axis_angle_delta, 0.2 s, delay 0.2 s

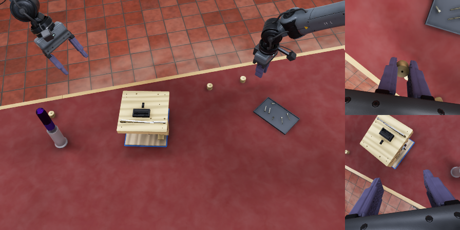R 401 -224 306, 0 52 -86, 94 -30 -18, 72. L -21 293 78, 0 0 -100, 97 -23 0, 22. Base. Camera 874 406 1078, -47 -28 -84, -46 89 -4

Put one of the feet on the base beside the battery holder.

right position: 0.0 0.0 0.0
left position: 7.8 -5.4 2.5; rotation: -0.06 -0.02 -1.00 8.6; gripper: 0.0
